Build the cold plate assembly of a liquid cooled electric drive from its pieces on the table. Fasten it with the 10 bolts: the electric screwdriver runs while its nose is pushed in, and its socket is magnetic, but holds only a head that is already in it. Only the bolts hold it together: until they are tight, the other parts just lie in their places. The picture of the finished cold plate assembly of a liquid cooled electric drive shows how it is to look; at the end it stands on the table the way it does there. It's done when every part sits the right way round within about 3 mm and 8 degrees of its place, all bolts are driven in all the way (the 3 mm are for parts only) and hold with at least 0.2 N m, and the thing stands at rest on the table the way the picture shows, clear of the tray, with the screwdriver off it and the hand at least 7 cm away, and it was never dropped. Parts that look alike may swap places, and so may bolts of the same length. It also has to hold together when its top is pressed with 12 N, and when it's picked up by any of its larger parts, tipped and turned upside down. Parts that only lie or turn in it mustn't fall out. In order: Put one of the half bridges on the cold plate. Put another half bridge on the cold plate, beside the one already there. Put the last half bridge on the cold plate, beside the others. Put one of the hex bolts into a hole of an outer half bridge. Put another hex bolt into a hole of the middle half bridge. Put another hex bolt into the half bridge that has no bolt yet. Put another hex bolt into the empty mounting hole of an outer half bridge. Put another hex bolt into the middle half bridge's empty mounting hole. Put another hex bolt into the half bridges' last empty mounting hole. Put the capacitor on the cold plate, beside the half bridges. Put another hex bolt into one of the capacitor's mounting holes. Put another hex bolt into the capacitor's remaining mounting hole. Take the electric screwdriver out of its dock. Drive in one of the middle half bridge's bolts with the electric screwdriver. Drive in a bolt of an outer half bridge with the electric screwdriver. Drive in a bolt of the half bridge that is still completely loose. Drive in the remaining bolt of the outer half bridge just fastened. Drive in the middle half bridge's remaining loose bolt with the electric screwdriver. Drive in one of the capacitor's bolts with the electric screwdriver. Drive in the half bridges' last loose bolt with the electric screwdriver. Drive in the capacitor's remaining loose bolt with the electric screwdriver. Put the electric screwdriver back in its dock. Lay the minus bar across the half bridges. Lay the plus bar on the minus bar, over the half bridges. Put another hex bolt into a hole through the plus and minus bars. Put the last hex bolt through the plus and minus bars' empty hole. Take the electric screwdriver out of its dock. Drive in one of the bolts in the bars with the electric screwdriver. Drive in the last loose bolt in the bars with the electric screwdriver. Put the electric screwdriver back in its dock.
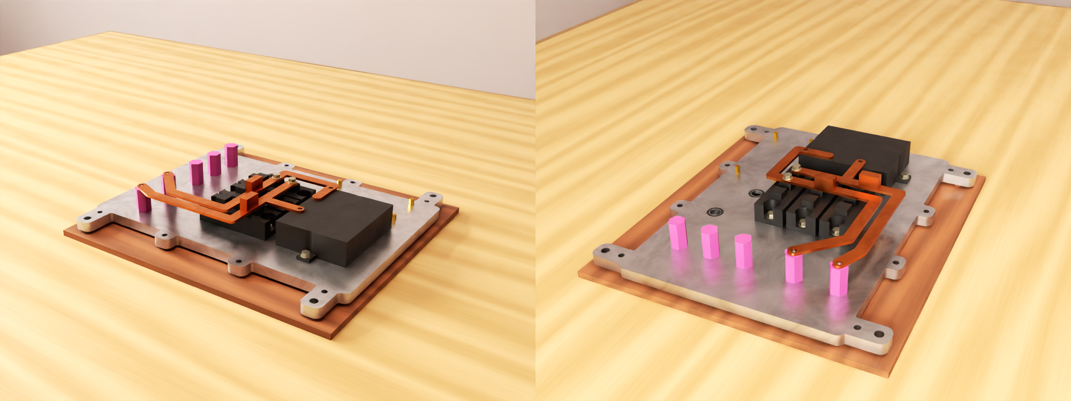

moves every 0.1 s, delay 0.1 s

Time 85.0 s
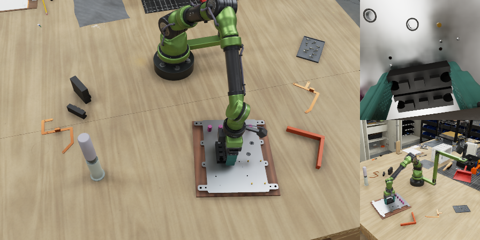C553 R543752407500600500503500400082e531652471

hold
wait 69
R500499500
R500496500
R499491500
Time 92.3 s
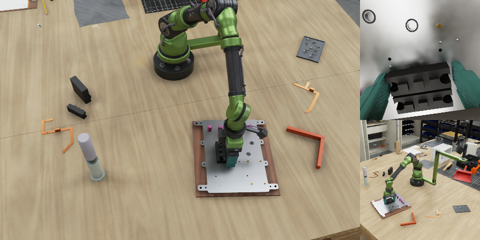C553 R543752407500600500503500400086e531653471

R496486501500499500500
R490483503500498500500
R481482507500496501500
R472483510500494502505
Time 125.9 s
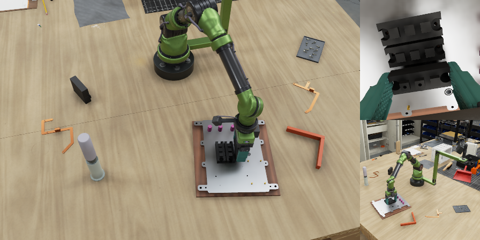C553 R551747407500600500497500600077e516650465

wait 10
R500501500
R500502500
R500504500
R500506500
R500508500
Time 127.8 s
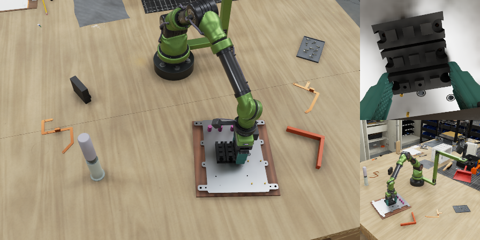C553 R551751407500600500497500600077e517652464

R500503500
hold
hold
hold
hold
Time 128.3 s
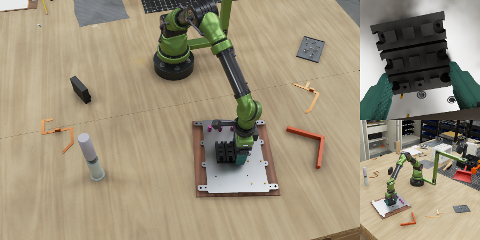C553 R551751407500600500497500600077e517652463

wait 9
R500502500500500500514
R500502500500500500509
hold
hold
R500501500
hold
hold
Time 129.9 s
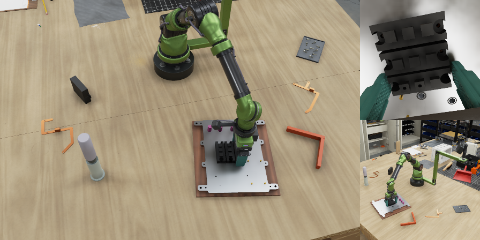C553 R551752407500600500497500600086e517652463

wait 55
R500498500
R500494500
R500488500
R501482501
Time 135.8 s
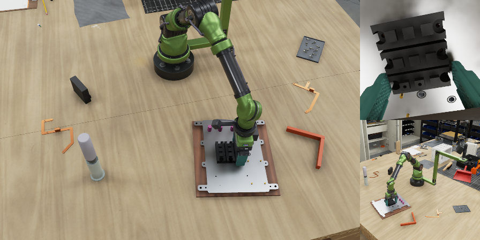C553 R551750407500600500497500600086e517651464

R504478505
R507476512
R512477520500499500500
R516481527500499500505
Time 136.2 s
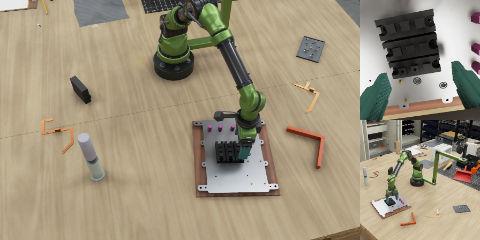C553 R553742410500600500497500600086e516647468

R521487536
R525492542501499500504
R527494546501498500500
R526494548500498500506
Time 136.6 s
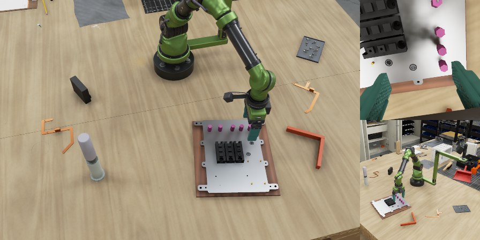C553 R563735427500600500495500600089e518640479

R526493548
R526492548500499500503
R527494547501498500500
R527496547501498500500
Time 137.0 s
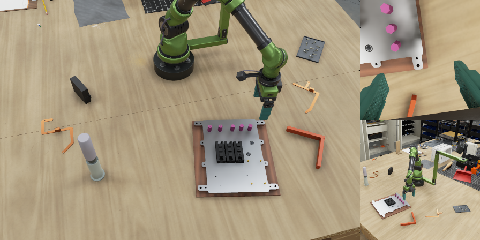C553 R574732447500600499493501600093e520636489

R526497547
R526497546500498500500
R527496546
R528496546500499500500
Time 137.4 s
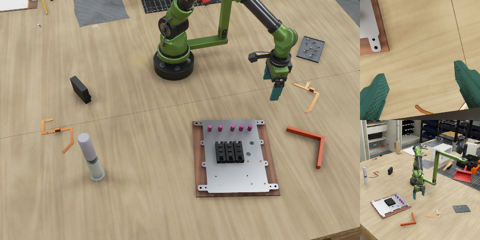C553 R584731465500600500491500600093e523635494

R528497547501499500500
R527498546501498500500
R526498545500498500500
R527498545
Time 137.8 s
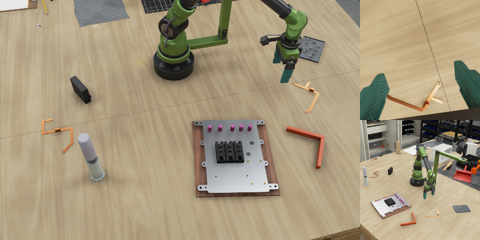C553 R597729487500600500488500599093e530636500

R527498546500499500500
R528498546500498500500
R528498547501498500500e522514503
R528499547e524519497
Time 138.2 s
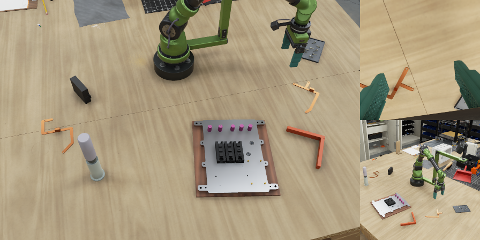C553 R609729507499600499486501599093e540641504

R528500547500499499500e526522498
R527501548500498499500e528525503
R526501546e529528507
R525501543500498500500e528530510
